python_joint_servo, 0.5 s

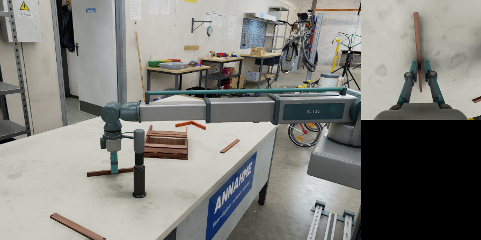R joints -35 87 221 221 0 -86 -16, 788 515 29, 0 0 -100, -78 62 0, 15. Torso joints 580. Base. Camera 78 1148 540, 52 -80 -31, -83 -56 4
arm.servo_j([-0.613, 1.511, 0.221, 0.221, -0.007, -1.510, -0.285])
arm.gripper.move(0.015)
torso.move(0.580)
base.move(0.000, 0.000, 0.000)

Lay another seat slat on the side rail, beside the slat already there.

arm.servo_j([-0.620, 1.512, 0.220, 0.220, -0.007, -1.510, -0.278])
arm.gripper.move(0.019)
